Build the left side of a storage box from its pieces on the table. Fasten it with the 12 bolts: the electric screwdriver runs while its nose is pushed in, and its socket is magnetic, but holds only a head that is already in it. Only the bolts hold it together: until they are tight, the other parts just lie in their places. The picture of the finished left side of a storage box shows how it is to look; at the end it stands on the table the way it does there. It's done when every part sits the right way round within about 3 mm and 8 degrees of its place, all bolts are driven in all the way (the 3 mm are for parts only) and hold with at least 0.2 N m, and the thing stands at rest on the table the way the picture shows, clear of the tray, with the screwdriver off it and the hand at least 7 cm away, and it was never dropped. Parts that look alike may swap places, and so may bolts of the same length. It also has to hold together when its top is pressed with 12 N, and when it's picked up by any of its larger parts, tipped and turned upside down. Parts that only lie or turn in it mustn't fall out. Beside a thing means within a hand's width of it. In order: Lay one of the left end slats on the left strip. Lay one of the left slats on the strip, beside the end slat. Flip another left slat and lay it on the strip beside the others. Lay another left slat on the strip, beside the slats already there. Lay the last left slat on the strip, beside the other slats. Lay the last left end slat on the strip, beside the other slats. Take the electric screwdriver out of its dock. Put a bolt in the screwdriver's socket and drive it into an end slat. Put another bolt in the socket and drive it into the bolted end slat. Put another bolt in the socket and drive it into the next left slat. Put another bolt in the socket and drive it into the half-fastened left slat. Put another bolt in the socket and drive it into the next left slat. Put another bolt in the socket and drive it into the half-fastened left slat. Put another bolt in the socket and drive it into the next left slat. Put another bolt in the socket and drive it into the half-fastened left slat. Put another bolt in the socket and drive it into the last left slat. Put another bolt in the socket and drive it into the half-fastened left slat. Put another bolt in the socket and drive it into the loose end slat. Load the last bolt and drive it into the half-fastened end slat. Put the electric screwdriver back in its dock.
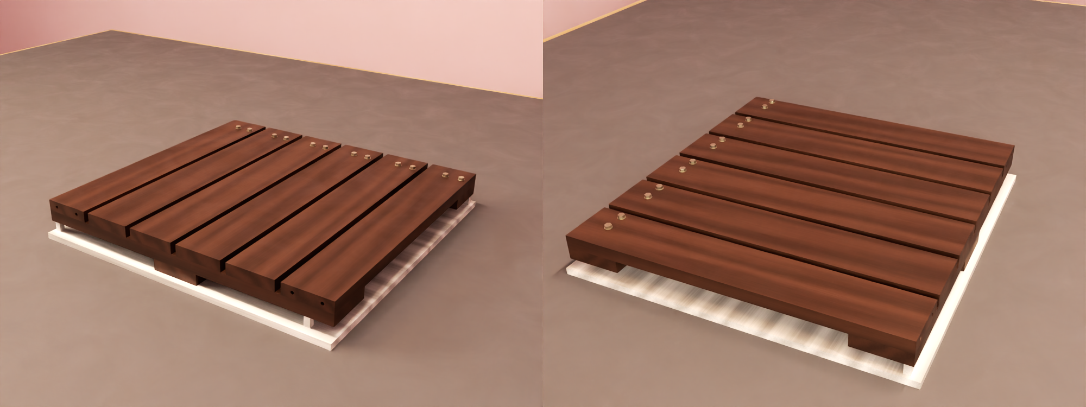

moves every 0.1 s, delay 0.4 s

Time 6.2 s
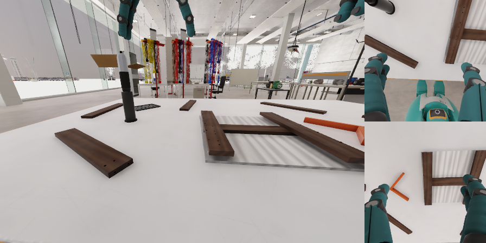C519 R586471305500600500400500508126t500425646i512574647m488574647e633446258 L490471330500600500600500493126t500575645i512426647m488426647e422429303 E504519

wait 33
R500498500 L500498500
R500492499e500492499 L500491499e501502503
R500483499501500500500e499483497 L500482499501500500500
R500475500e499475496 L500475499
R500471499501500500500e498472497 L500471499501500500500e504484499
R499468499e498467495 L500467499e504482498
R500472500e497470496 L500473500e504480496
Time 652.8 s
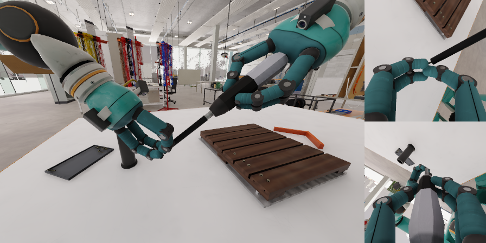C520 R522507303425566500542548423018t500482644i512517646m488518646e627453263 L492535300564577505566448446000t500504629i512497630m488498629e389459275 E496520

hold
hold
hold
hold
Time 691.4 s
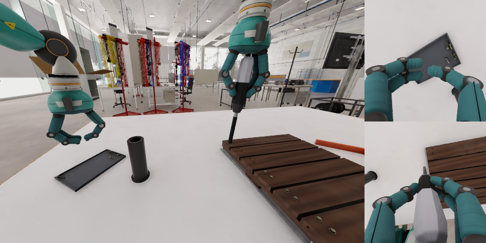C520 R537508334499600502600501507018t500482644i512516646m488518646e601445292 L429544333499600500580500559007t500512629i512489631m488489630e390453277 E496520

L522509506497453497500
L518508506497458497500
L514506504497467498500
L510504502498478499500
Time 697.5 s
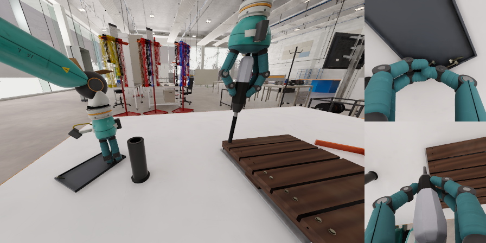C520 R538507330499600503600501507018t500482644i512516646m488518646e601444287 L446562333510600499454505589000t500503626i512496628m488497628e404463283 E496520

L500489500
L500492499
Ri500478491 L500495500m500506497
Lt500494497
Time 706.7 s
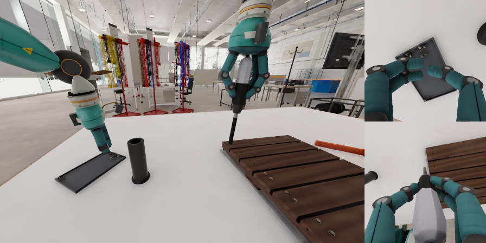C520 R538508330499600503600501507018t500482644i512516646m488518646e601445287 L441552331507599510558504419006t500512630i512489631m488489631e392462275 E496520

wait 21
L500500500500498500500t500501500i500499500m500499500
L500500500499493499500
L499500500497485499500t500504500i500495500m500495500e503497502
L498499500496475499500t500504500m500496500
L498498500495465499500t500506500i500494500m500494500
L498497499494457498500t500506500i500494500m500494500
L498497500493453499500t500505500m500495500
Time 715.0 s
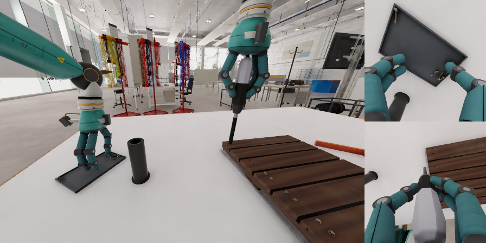C520 R538508330499600503600501507018t500482644i512516646m488518646e601445287 L438557328501599486490514599071t500545644i512457645m488457645e402460282 E496520

L500492497500505499500t500497496i500503496m500503496
L499491500501515498500t500496500i500503500m500503500
L498493503502526497500t500490499i500508499m500508499
L497495505504537496500t500481496i500514498m500514498
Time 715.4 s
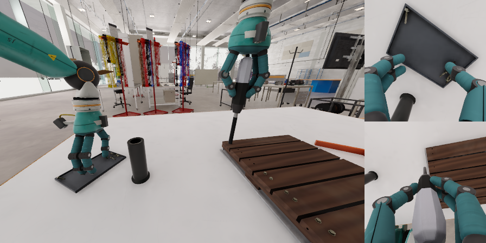C520 R538507330499600503600501507018t500482644i512516646m488518646e601445287 L438556323501599486490514599070t500544644i512457645m488457645e400458280 E496520

L496498506504546495500t500478493i500517496m500517496
L497499506504550495500t500481493i500515496m500515496e496502498
L496500506504550496500t500490495i500509496m500509496
L496500506505551497500t500497498i500504498m500504498
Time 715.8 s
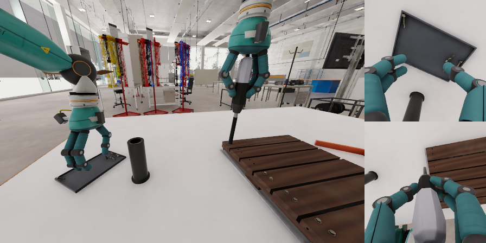C520 R538507330499600503600501507018t500482644i512516646m488518646e601445287 L438553323501599488512512599061t500539643i512461644m488461644e398457279 E496520

L496499506505551497500t500498498i500503498m500503498
L496499506505551498500t500493493i500514484m500514484
L496499506505551499500t500490483e496500497
L497499506505551500500t500493486i500508489m500508489
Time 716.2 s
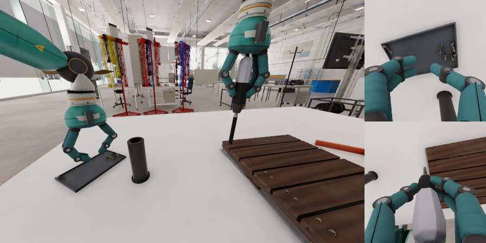C520 R538507330499600502600501507018t500482644i512516646m488518646e601445287 L437552326501600493574504567020t500516635i512479639m488479639e396458278 E496520

L497499507505551501500t500504503i500498504m500498504
L497500507504550502500
L496500507504550502500
L496500506505549502500i500499502e497499498
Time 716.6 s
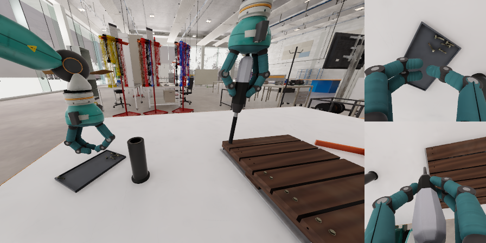C520 R538507330499600503600501507018t500482644i512516646m488518646e601445287 L435552329502600499600498497000t500508626i512491626m488491626e394459276 E496520

L496501505505546503500
L498500504503535503500
L499499503502523502500
L499500502501512501500
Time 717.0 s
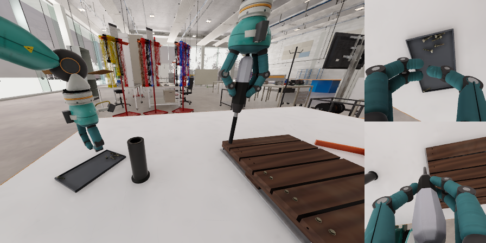C520 R538507330499600503600501507018t500482644i512516646m488518646e601445287 L434552332501600505570503429005t500511629i512489630m488489630e392460275 E496520

hold
L500500500500501500500
hold
hold
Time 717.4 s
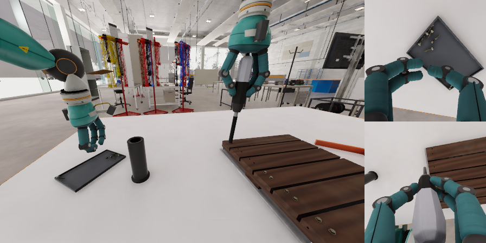C520 R537508334499600503600501507018t500482644i512516646m488518646e601445291 L432552338501600510525509404006t500512629i512489631m488489630e391460279 E496520

hold
hold
hold
hold
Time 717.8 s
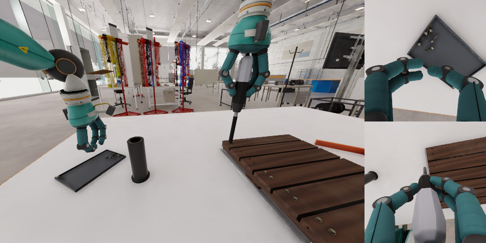C520 R537508334499600503600501507018t500482644i512516646m488518646e601445291 L432552338502599510521509403006t500512629i512489631m488489630e391461278 E496520

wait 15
L501502500
L502504500500502500500
L503507501501504500500
L504510502501506500500
L505514502501506501500
L505515502501506501500
L504514501501505500500
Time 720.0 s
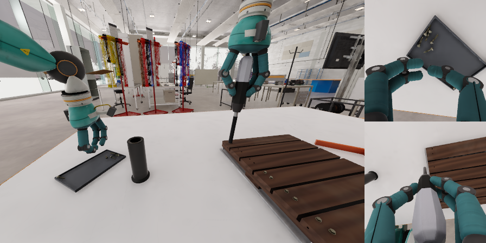C520 R537508334499600503600501507018t500482644i512516646m488518646e601445291 L432553338502599510519510402006t500512629i512489631m488489630e391461279 E496520

L502512501501503500500
L501509501
L500507500
L499504500
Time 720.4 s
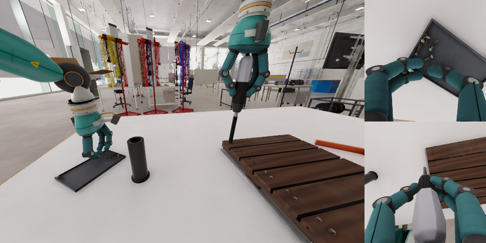C520 R537508334499600503600501507018t500482644i512516646m488518646e601445291 L434559339502599511510511401006t500512629i512489631m488489630e393464280 E496520

L499503500
hold
hold
Lt500501502
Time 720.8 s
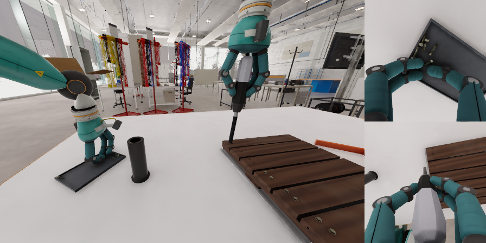C520 R537508334499600503600501507018t500482644i512516646m488518646e601445291 L435563339502599512508512401006t500512629i512489631m488489630e394467281 E496520

hold
Lt500501503
hold
hold
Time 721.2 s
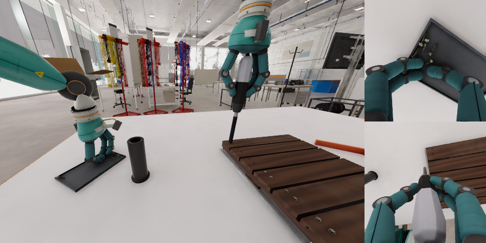C520 R538507330499600503600501507018t500482644i512516646m488518646e601445287 L435562336502599512508512401005t500511628i512489631m488489630e394467277 E496520

Lt500500502i500502500m500501500
Lt500496501i500505500m500505500
hold
Lt500497501i500505500m500505500
Lt500502501i500501500m500501500
Lt500498498i500504498m500503498
Lt500493496i500507496m500506497
L500501499t500491495i500508495m500508496
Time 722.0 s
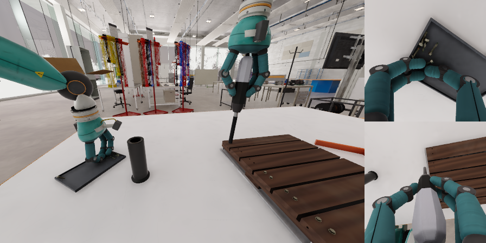C520 R537508334499600503600501507018t500482644i512516646m488518646e601445291 L435563340502599512508512401000t500507628i512493631m488493630e394467281 E496520

hold
L500499500t500491495i500510495
L500497500m500505497
L500494500
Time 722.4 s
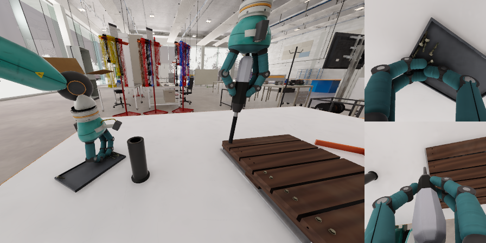C520 R537508334499600503600501507018t500482644i512516646m488518646e601445291 L435563340502599512508512401000t500506628i512494630m488497629e394467281 E496520

L500490500i500510494
L500488500i500508495
L500487500
L500490500
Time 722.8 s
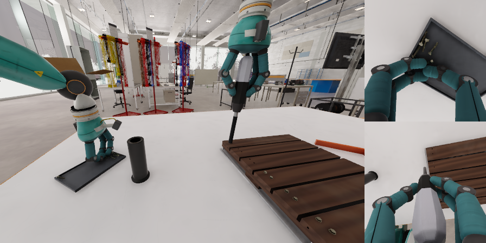C520 R537508334499600503600501507018t500482644i512516646m488518646e601445291 L435562339502599512508512401000t500503627i512496631m488498628e394467281 E496520

L500493500t500494497m500505498
Li500507496
Li500506496
Rm500477490 L499500500t500496498i500505496m500504498
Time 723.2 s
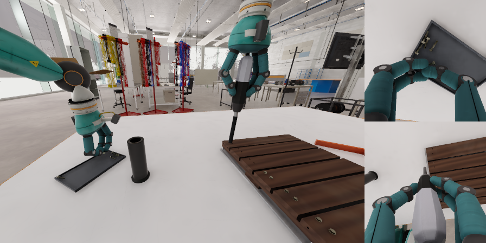C520 R537507334499600503600501507018t500482644i512516646m488518646e601445291 L435557339502599512508512401000t500503627i512497630m488498628e393465280 E496520

Lm500503498
hold
Lm500504498
hold
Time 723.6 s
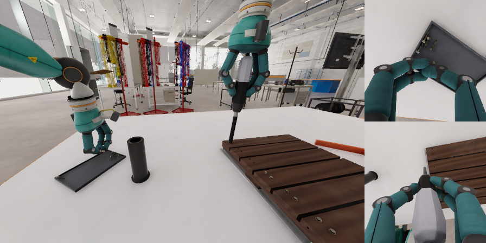C520 R537508334499600503600501507018t500482644i512516646m488518646e601445291 L435556339502599512508512401000t500503627i512497631m488498629e393464280 E496520

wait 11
L500499500
L498497500
L496494500t500497498i500504496m500503498
L495492499t500501500i500500498m500499500
L496492500t500507501i500494499m500494501
L496493500t500509502i500493500m500492501
L497495500t500508503i500493500
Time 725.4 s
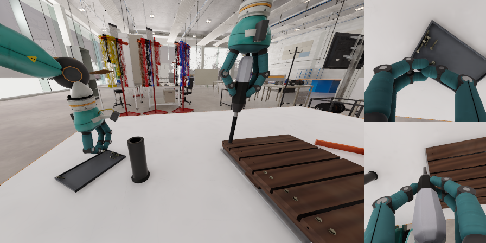C520 R537508334499600503600501507018t500482644i512516646m488518646e601445291 L434556339502599512508512401000t500503627i512497631m488497629e392463280 E496520

Li500496501
Li500499500
hold
hold
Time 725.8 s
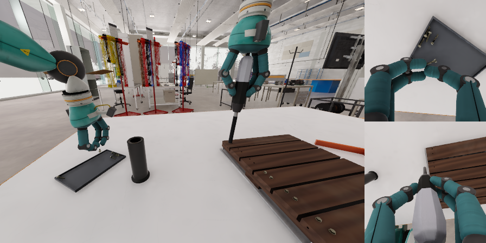C520 R537508334499600503600501507018t500482644i512516646m488518646e601445291 L432552339502599512508512401000t500509628i512492630m488493630e391462278 E496520

Lt500499499
hold
hold
hold
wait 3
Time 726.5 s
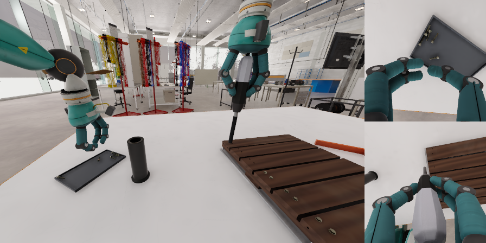C520 R537508334499600503600501507018t500482644i512516646m488518646e601445291 L432552339502599512508512401006t500512629i512489631m488489630e391461278 E496520

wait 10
L499500500499502500500
L497500499498507502500e503497502
L495499498497511504500
L494498498496515505500
L494500497495516505500
L495500498496514504500
L496500498497510503500
hold
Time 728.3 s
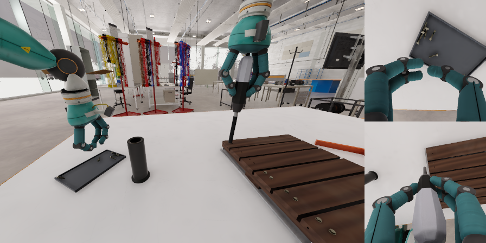C520 R538507330499600503600501507018t500482644i512516646m488518646e601444287 L431551335500600509499509400006t500512629i512489631m488489630e392460275 E496520

hold
hold
hold
hold
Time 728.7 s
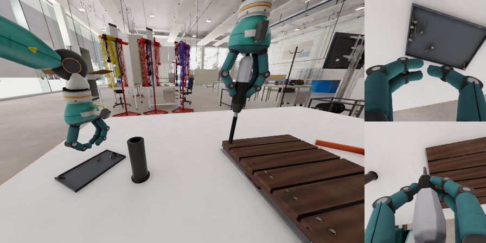C520 R538507330499600503600501507018t500482644i512516646m488518646e601444287 L429551334495600504478503402006t500512629i512489631m488489630e393460276 E496520

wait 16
L500501500
L500502500
L501505499
L503509499
L504513499
L504515499
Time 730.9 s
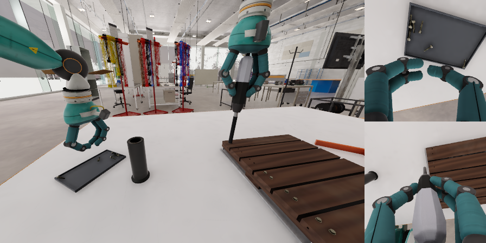C520 R538507330499600503600501507018t500482644i512516646m488518646e601444287 L429551334495600503477502403006t500512629i512489631m488489630e393460276 E496520

L504516499500501500500
L503514499
L502511499
L501508499
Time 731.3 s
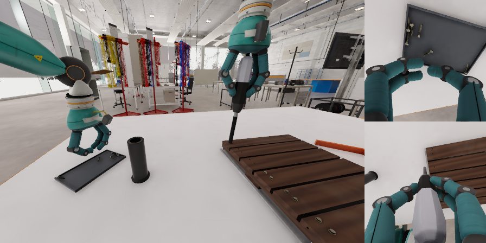C520 R538507330499600503600501507018t500482644i512516646m488518646e601445287 L430556333495600503477502403006t500512629i512489631m488489630e394462277 E496520

L501506500
L500504500
hold
L499503499m500499502
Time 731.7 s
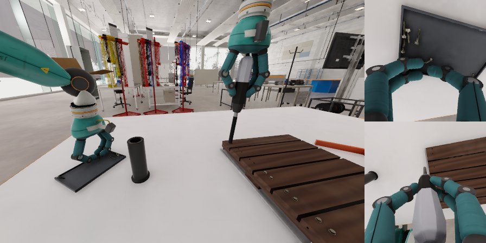C520 R538507330499600503600501507018t500482644i512516646m488518646e601444287 L431561333495600503477502403006t500512629i512489631m488489630e396466278 E496520

hold
Lm500498503
hold
Lm500498504
hold
Lm500497504
hold
Lt500497500i500503500m500501503
Lt500496501i500505500m500503502
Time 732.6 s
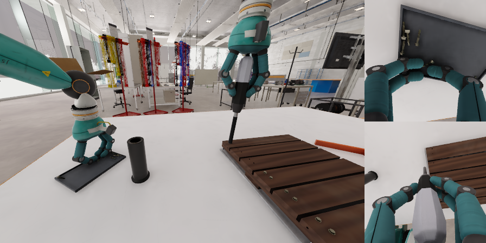C520 R538507330499600503600501507018t500482644i512516646m488518646e601445287 L431562333495600504476503403005t500512629i512489631m488490629e396467279 E496520

Lt500496500i500505500m500504501
Lt500496500i500505500m500504501
Lt500498499i500502499m500501500
Lt500495496i500504497m500503499
Lt500491493i500507495m500507497
Lt500491494i500507496
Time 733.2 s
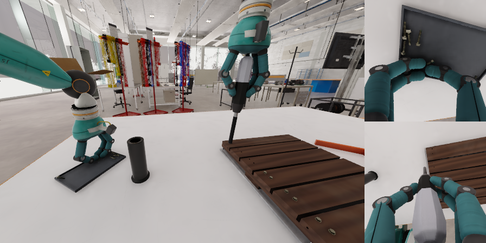C520 R538507330499600503600501507018t500482644i512516646m488518646e601445287 L431562334495600504476503403000t500508630i512493631m488493629e396467279 E496520

Lt500494497i500505498m500503499
L500499500t500497498i500503499m500500501
L500497500t500499499i500501500m500498501
L500492500
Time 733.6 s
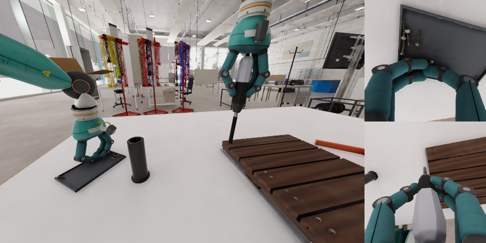C520 R538507330499600503600501507018t500482644i512516646m488518646e601445287 L431562333495600504476502403000t500505628i512496629m488496628e396467279 E496520

L500488500t500499499
L500487500
L500488500
L499490501
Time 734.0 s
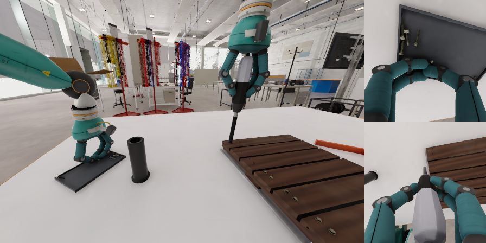C520 R538507330499600503600501507018t500482644i512516646m488518646e601445287 L431562333495600503477502403000t500505628i512496629m488496629e396467278 E496520

L499494500
L500497500
hold
hold
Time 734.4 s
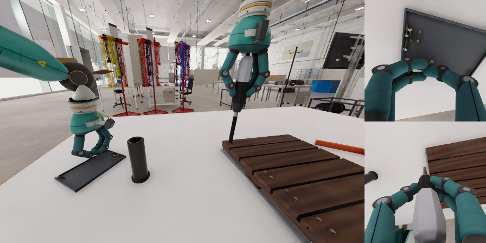C520 R538507330499600503600501507018t500482644i512516646m488518646e601444287 L431557333495600503477502403000t500505628i512496629m488496629e395464278 E496520

hold
hold
hold
hold
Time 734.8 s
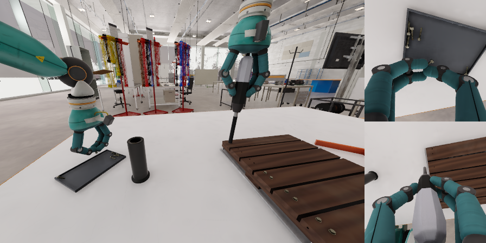C520 R538507330499600503600501507018t500482644i512516646m488518646e601444287 L431555333495600503477502403000t500505628i512496629m488496629e395463277 E496520

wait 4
Lt500499500i500501500
hold
Lt500500499
Lt500499500m500500501
hold
Lt500499500
Lt500498499i500502499m500501499
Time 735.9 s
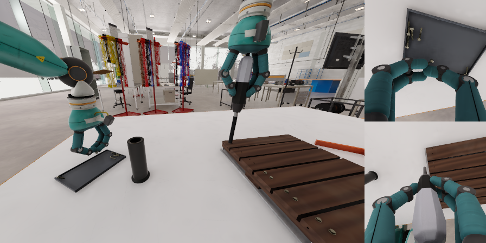C520 R538507330499600503600501507018t500482644i512516646m488518646e601444287 L431555333495600503477502403000t500505629i512496630m488496629e395463277 E496520

hold
Lm500502499
hold
hold
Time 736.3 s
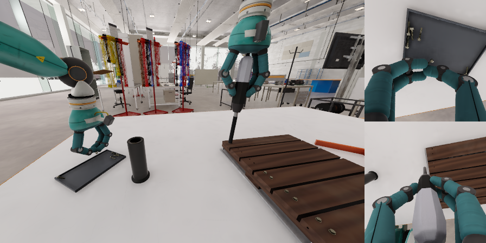C520 R538507330499600503600501507018t500482644i512516646m488518646e601444287 L431555333495600503477502403000t500505629i512496630m488495630e395463277 E496520

Lm500501500
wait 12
Lt500499499
Li500501500m500500501
hold
Lt500499500
Lt500499500
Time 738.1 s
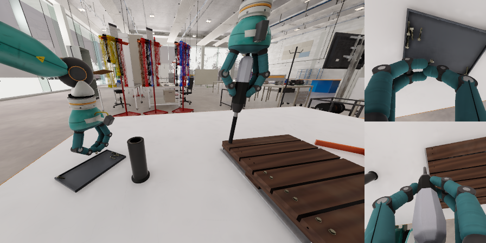C520 R538507330499600503600501507018t500482644i512516646m488518646e601445287 L431555333495600503477502403000t500505629i512496630m488496630e395463277 E496520

Lt500500499
hold
Lt500499499m500501499
Lt500497499i500502499
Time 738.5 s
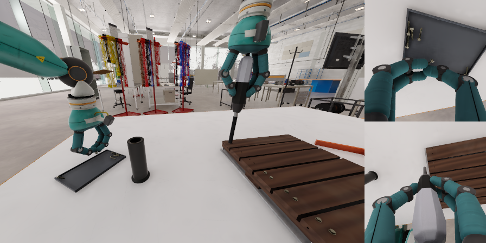C520 R538507330499600503600501507018t500482644i512516646m488518646e601445287 L431555333495600503477502403000t500505629i512496630m488496630e395463277 E496520

Lm500501499
hold
Lt500497498m500502499
Li500503498
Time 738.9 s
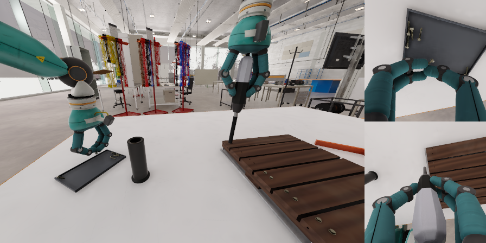C520 R538507330499600503600501507018t500482644i512516646m488518646e601445287 L431555333495600503477502403000t500506629i512496630m488496630e395463277 E496520

hold
Lt500496498m500502499
Lt500496497i500504498m500503499
hold
